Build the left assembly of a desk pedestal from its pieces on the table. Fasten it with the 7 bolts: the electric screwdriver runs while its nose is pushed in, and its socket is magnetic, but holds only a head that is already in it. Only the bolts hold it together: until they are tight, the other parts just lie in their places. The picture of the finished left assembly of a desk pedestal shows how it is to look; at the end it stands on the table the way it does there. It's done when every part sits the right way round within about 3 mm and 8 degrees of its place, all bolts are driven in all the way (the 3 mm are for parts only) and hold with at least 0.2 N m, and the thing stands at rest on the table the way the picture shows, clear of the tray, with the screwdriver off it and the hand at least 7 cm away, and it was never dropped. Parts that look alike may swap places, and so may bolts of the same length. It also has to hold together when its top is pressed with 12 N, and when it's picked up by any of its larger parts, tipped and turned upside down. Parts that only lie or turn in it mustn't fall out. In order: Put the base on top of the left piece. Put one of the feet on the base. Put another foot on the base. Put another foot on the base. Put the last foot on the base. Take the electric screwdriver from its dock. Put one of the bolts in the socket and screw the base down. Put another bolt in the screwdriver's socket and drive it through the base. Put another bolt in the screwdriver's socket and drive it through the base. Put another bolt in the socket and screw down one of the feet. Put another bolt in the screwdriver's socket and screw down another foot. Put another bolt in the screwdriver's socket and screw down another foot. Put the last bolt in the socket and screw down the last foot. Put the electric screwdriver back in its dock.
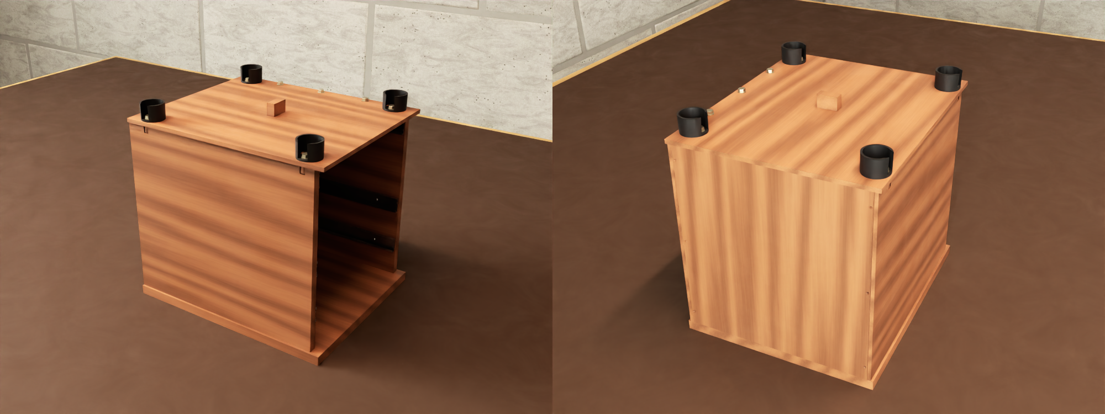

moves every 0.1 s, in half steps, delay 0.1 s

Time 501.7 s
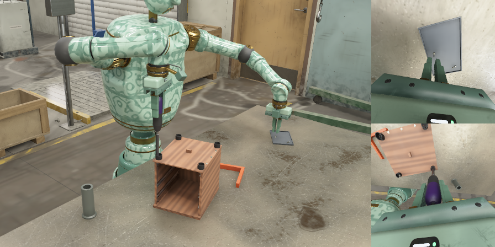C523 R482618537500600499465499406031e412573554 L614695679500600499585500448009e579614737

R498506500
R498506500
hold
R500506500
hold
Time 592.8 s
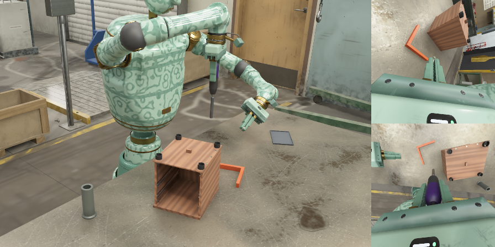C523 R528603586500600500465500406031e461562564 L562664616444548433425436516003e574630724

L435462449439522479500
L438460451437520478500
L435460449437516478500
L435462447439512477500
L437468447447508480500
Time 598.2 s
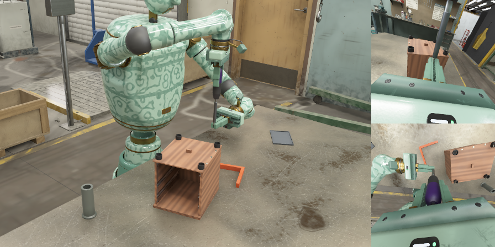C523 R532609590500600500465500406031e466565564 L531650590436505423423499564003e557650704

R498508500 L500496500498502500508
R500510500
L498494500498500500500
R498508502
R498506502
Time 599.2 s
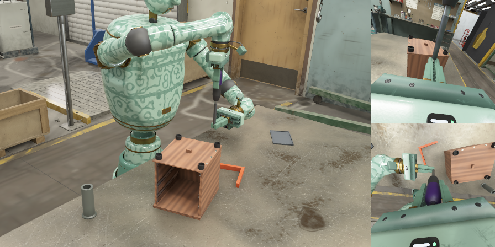C523 R532610590500600500466500406031e466566564 L531650590436505423423499564003e557650704

R498498502
R498498502
hold
L498498500
hold
hold
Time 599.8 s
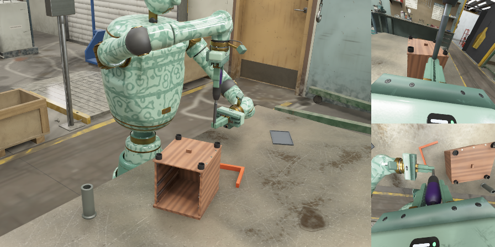C523 R532610590500600499466499406031e466566564 L531649590436505423423499564002e557650704

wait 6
L500498500500500500514
L500498500500500500507
hold
R498498500
L500500502
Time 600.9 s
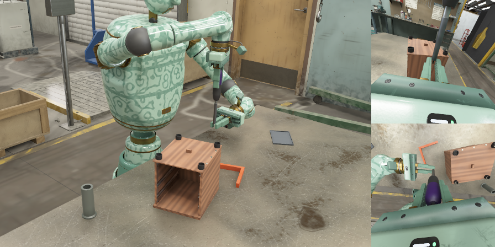C523 R532610590500600499465500406031e466566564 L531649590436505423423499564011e557650704

R498492500 L503498506
R498488500 L509498513
R497482494 L517498527502500498500
R497480486 L526496540505500495500
R498482468 L537492556512500489500
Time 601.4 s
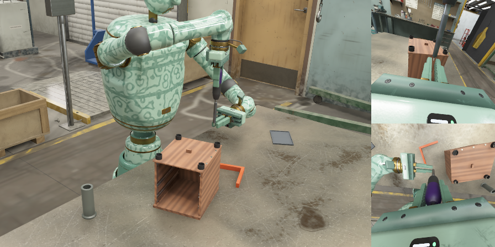C523 R532608590500600500465500406031e465565564 L533649592436506423423499564009e558649706

R494492450 L546490570519500484500
R495504432500500498500 L554492581526500479500
R497514419 L560494590532502474500
R495516423498500498500 L565492593532502474500
R496512436 L568492597533502473500
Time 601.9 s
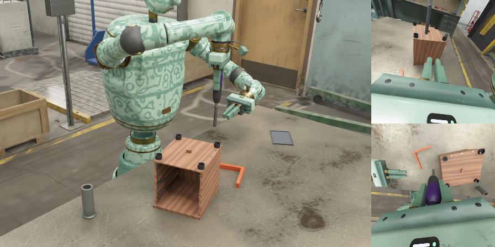C523 R531608575501600500466500406031e461565562 L546648611439530427423500564009e571636723

R496506458500500498500 L565494595533500473500
R497502476500500498500 L565494595533500473500
R498500490 L565492593533502473500
L567490595533502473500
L568490597533502473500
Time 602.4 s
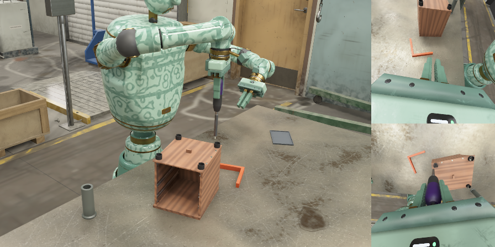C523 R531611565502600499466500406031e459567560 L563646636451564441423500563009e578617740

L566488597533502473500
L566488599533502473500
L568490599533500473500
L572490598533500471500
L574490598535502471500
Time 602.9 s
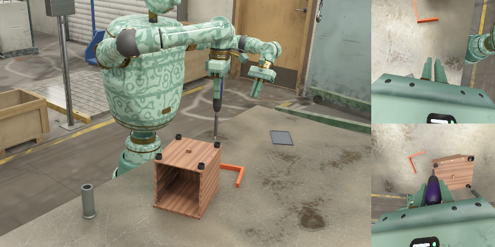C523 R531611565502600499466500406031e459567560 L581644661469588463423500564009e577603751

L572490598535502473500
L570488597533500473500
L562488588530500476500
L551488576526500479500
L537488554520500486500
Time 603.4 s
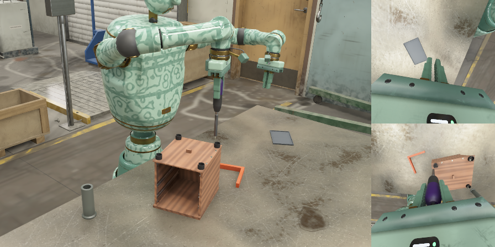C523 R531611565502600499466500406031e459567560 L599641686492599490423500564009e575595758

L523490534513500491500
L511496516507500495500
L503498506
hold
hold
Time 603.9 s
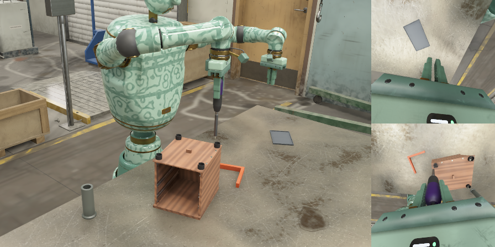C523 R531611565502600499466500406031e459567560 L605640694500600500423500564009e574594759

hold
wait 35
R500498498
R503500493
R502500491
R502500491
